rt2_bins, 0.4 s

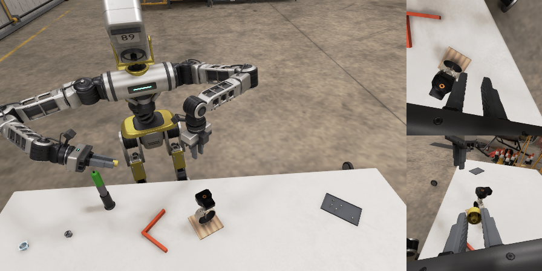R 412 -169 350, 26 90 -36, 93 -13 33, 21. L 428 133 302, -1 0 -100, -49 87 0, 23. Base. Camera 1045 -43 944, -72 23 -65, 33 94 -3

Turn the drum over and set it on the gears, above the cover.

0 135 144 128 128 128 138 255 122 144 128 128 128 137 201 128 128 124
